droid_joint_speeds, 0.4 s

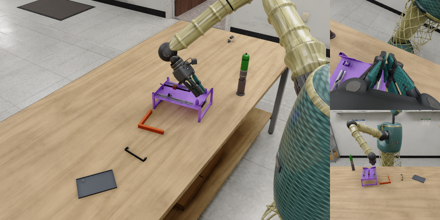R joints 151 60 0 107 -45 -90 -150, 459 -527 159, -65 24 -72, 35 94 0, 6. Torso joints 609. Base. Camera 414 646 946, 14 -78 -61, -99 -15 -3

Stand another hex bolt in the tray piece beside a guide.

[-0.04, 0.01, -0.01, 0.00, -0.03, 0.04, -0.02, 1.00, 0.000, 0.000, 0.000, 0.000]
